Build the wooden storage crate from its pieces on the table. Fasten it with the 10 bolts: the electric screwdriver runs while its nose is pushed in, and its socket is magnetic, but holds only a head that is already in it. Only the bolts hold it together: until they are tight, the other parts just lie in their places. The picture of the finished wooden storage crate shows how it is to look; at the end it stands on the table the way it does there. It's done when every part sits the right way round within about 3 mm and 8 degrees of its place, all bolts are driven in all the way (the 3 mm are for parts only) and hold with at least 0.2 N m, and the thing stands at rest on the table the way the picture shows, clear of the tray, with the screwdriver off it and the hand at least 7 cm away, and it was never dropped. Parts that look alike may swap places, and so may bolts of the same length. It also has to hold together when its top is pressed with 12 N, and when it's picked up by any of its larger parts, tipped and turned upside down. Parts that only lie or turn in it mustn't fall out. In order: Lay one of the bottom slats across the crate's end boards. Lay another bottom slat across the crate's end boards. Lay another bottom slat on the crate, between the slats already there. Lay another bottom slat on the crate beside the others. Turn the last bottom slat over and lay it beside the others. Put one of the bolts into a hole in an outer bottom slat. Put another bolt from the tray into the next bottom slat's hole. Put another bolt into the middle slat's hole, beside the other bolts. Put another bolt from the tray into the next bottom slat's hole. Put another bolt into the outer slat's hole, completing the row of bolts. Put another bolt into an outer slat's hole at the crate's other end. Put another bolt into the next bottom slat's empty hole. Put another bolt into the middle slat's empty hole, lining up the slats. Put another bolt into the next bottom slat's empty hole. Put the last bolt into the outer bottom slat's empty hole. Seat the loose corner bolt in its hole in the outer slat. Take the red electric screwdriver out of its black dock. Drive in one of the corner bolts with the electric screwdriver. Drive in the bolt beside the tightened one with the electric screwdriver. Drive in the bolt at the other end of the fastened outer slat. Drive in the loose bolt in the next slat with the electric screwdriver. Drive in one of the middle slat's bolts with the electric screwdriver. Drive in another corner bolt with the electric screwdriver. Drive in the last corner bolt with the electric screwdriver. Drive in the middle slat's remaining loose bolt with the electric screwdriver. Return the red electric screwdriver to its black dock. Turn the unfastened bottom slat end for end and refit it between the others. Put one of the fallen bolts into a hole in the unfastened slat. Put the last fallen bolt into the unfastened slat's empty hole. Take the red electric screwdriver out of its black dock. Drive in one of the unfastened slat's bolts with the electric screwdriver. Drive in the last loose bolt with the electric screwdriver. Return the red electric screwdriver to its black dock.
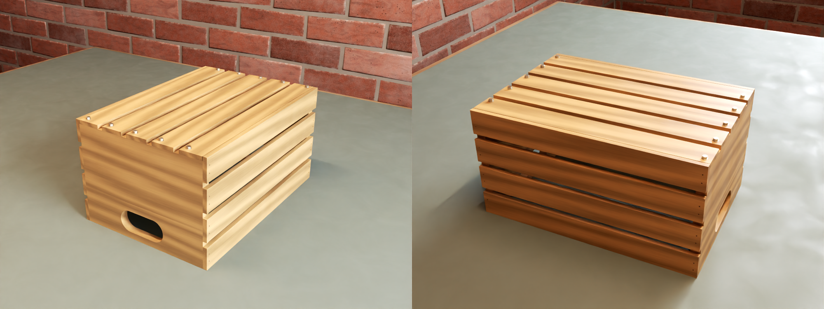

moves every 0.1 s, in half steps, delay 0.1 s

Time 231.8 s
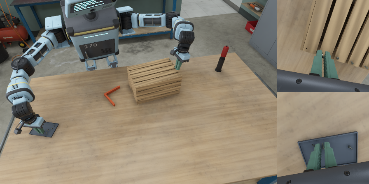C546 R348727390501600501401501513010e322662463 L556688477487599494463501593006e555643556

L500508500
R500502500 L500504500
R500514500500502500500 L500504500
R500526500500506500500 L500504500
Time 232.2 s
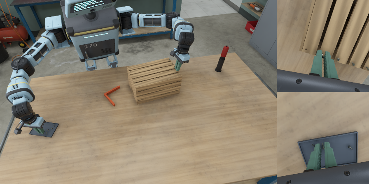C546 R348727390501600501401501513010e322662463 L556690477487599494463501593006e555644556

R500522500500506500500 L500504500
R500512500
R500506500 L500502500
R500504500 L500504500
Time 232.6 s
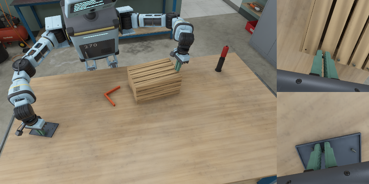C546 R348731390501600501401501516010e323664463 L556690477487599494463501593006e555644556

hold
hold
R500502500500500500490
hold
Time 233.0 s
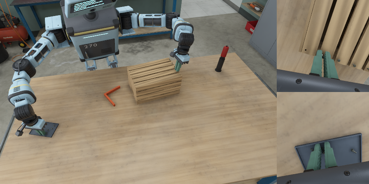C546 R348732390501600501401501516010e323664463 L556691477487599494463501593006e555644556

hold
hold
hold
hold
hold
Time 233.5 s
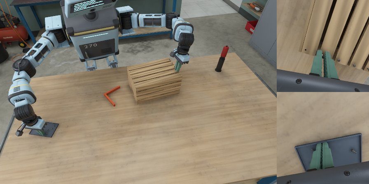C546 R348732390501600501401501516002e323664463 L556691477487599494463501593006e555644556

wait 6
L500502500
L500504500
L500504500
L500504500500500500514
L500502500500500500510
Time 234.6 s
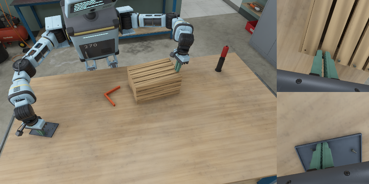C546 R348732390501600501401501516002e323664463 L556691477487599494463501593007e555644556

R500500500
R502486502e496486498 L500492500
R506464503500502500500 L498480498
R530450513505508495500 L485472494498500502500
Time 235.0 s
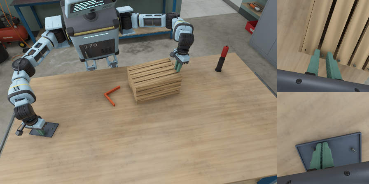C546 R349730390501600501401501516002e323663463 L556690477487599494463501593016e555644556

R559450525511516491500 L466470486497500506500
R581456535515520488500 L447476480497500508500
R591462540517522488500 L435486475495500511500
R596466543516524486500e515490492 L428490472493500513500e494494485
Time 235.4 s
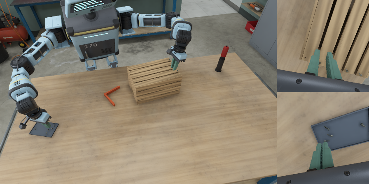C546 R362719396508599508404505529002e323659462 L547685473482598492463501593016e555643554

R596464545516526486500 L429492474496500515500
R594464545516526486500 L429490474496500515500
R596464543516524486500 L428492472494500515500
R596468543516524486500e523496491 L430492472493500513500
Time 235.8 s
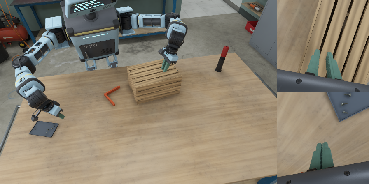C546 R380712405519597517411509546002e327658461 L533683468474596489463501593016e554643550

R595466541516524486500 L431490474495500513500
R595464541516524486500 L430490472495500513500
R597466541516524486500 L428492472494500515500e489500475
R597464539516524486500 L428492472494500515500
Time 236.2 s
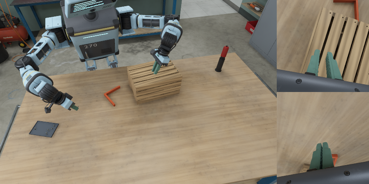C546 R404704415533591525424511564002e332658459 L515681461463592484462501593016e552643544

R595464539516524486500 L430492472493500513500
R593470541516524486500 L431496474495500513500
R595460539516524486500 L430490472495500513500e487498471
R593464541516524486500e525502491 L429490474494500515500
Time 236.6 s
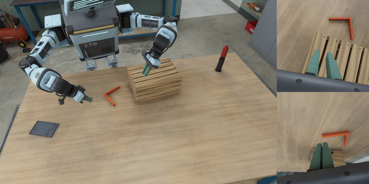C546 R425696424547584528438509578002e339657458 L499679455454587480462501593016e549644538

R593464539516526486500 L431488474493500513500
R593458535514524486500 L431484474493500513500
R587468534514522486500 L431492474496500515500
R570472528511518489500 L430492472496500515500e480502468
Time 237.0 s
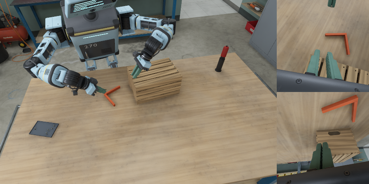C546 R443689432558576528453504588002e346657456 L486677450447582477462501593016e545644532

R549480520507514493500e518494498 L430492472493500513500
R525490511505508495500 L431490474493500513500e476506469
R508492503 L430490472493500513500
L439512477497500510500
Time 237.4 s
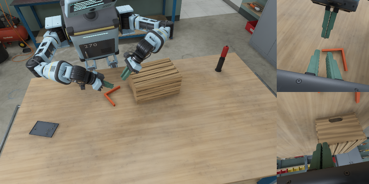C546 R455684437566570526463501593002e350656456 L468674443438574474462501593016e540644525

L452516482
L466516488498500502500
L479516492
L491512495
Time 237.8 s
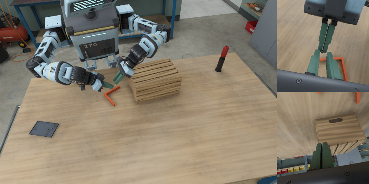C546 R454685437566570526463500593002e350657456 L459677439435571473463501593016e535648519

R500500500
hold
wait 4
L498500500
hold
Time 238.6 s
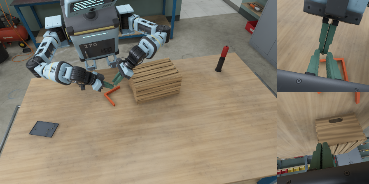C546 R454685437566570526462500593002e350657456 L458679439435571473462501593016e535648518

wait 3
L498502498
L492510497
L487512495
L492508497
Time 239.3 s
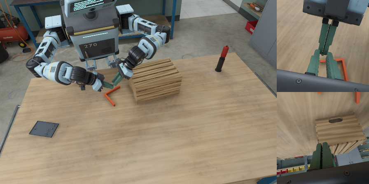C546 R454685437566570526462500593002e350657456 L457680438435571473462501593016e534649518

L496504498
hold
L498502498
hold
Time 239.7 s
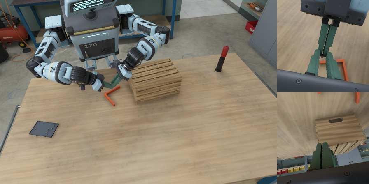C546 R454685437566570526462500593002e350657456 L455681438435571473462501593016e534650517

L500502500500500500484
L500500500
hold
hold
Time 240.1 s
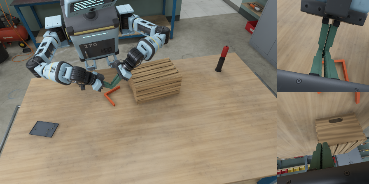C546 R454685437566570526462500593002e350657456 L455681438435571473462501593006e533650517

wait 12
R500500500500500500515
R500500500500500500514
hold
hold
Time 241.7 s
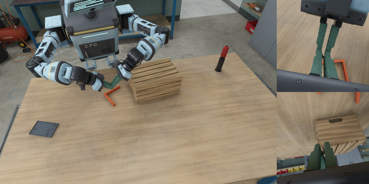C546 R454685437566570526462500593016e350657456 L455681438435571473462501593006e533650517

hold
R489492495498498500500 L513492505502500498500
R475480491 L533482510
R452486483491490505500 L561484519503500494500
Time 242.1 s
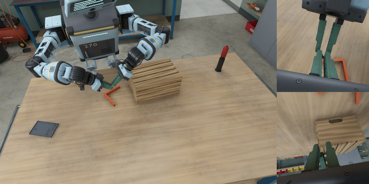C546 R453684436566571526462501592016e349656456 L457680438436572473462501593006e534649517

R433508476479478509500 L588496526506500485500e532482536
R420526469473470509500e464494504 L604502528508500483500
R413534466469466512494 L606502530508500483500
R413536466467466512500 L606502530508500481500
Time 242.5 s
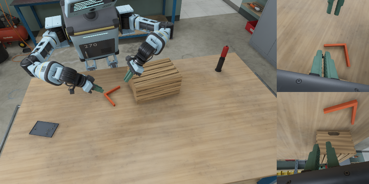C546 R437685430557578525446513583015e342655457 L477678444443579476462501593006e540646525

R415544466467466514500 L608510530508500479500
R415538464467464514500 L608506530508500481500
R415536464467464512500 L608504530508500481500e520486534
R417536463467466512500e459496511 L608504530508500481500
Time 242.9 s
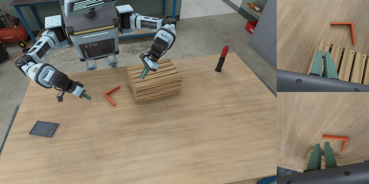C546 R419694422544588517425526560010e334655458 L501680451455587481462501593006e546644533

R415534464467466514500 L608504528508500481500
R417530463467464512500 L610504527508500481500
R416542468469464514500 L608512530508500481500
R417534463467466512500 L608504528508500481500
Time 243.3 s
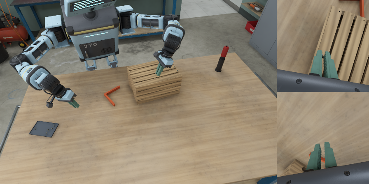C546 R401702414532594505410530531010e325655462 L525681458468594486462501593006e549641540

R417534463467466512500e450502522 L608502528508500481500
R417534461467466512500 L606502528506500481500e503492512
R417530461467466512500e453504528 L602504526506500481500
R417530461467466512500 L579508521506500485500e503496506
